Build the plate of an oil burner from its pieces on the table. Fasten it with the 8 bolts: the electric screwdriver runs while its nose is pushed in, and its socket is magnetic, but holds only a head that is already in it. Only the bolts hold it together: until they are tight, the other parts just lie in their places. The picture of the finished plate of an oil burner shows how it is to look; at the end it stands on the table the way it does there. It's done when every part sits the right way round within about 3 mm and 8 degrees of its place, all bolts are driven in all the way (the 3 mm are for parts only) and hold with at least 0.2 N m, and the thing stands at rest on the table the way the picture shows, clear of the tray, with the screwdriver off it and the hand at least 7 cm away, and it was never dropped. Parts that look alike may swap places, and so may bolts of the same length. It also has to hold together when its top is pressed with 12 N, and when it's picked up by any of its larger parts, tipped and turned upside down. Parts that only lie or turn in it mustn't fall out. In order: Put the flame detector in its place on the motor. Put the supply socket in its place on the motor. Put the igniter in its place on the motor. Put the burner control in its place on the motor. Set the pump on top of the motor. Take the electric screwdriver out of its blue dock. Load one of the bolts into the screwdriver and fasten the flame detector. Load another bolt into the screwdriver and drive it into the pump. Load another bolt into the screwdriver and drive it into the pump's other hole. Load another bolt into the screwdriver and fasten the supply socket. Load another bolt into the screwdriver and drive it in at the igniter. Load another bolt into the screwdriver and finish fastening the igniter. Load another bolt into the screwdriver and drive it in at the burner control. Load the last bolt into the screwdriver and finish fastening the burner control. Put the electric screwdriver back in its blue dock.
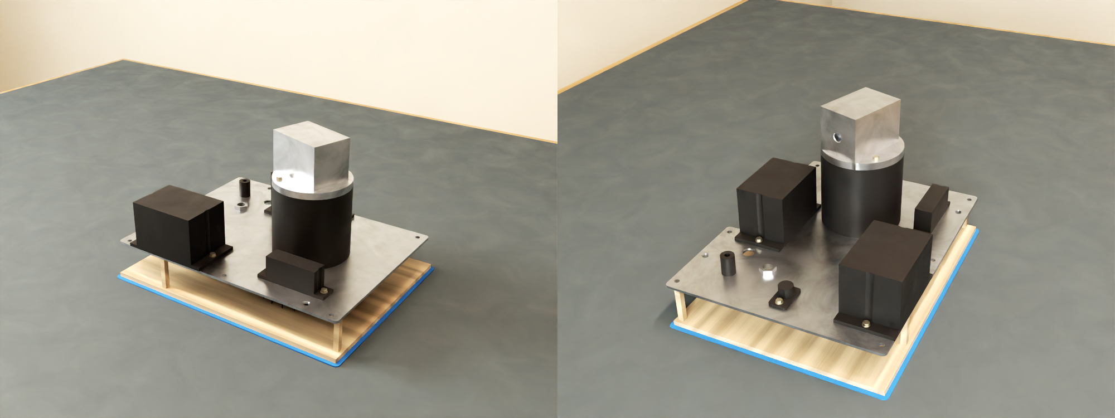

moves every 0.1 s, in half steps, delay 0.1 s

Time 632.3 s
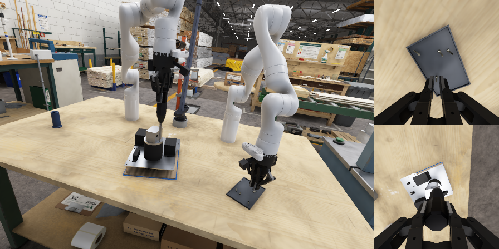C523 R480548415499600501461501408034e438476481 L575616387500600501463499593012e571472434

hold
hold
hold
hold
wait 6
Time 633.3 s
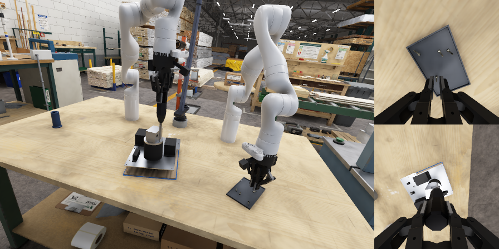C523 R480548415499600501461501408034e438476481 L575616387500600501463499593012e571472434

hold
hold
hold
hold
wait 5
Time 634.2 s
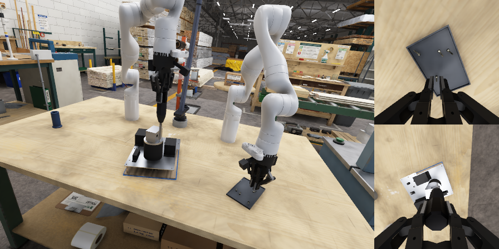C523 R480548415499600501461501408034e438476481 L575616387500600501463499593012e571472434

hold
hold
hold
hold
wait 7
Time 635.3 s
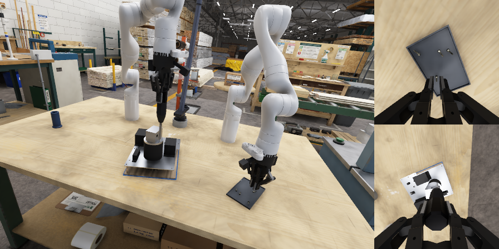C523 R480548415499600501461501408034e438476481 L575616387500600501463499593012e571472434

hold
hold
hold
hold
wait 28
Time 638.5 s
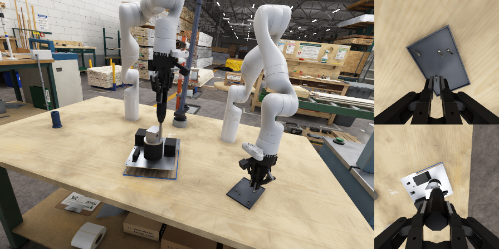C523 R480548415499600501461501408034e438476481 L575616387500600501463499593012e571472434

hold
hold
hold
hold
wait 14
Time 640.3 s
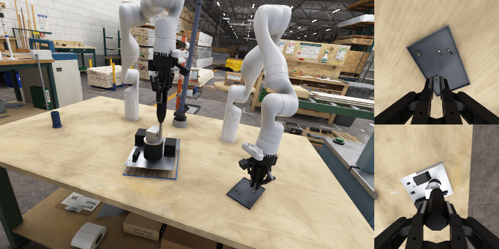C523 R480548415499600501461501408034e438476481 L575616387500600501463499593012e571472434

hold
hold
hold
hold
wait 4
